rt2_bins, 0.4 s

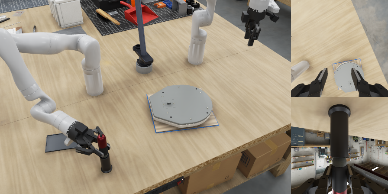R 550 -446 889, 84 52 -18, -53 85 0, 33. L 438 312 1122, 1 0 -100, 88 -48 1, 58. Camera 1199 -571 1741, -67 32 -67, 44 90 0

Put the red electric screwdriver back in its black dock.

0 128 128 127 128 128 128 69 128 128 128 128 128 128 82
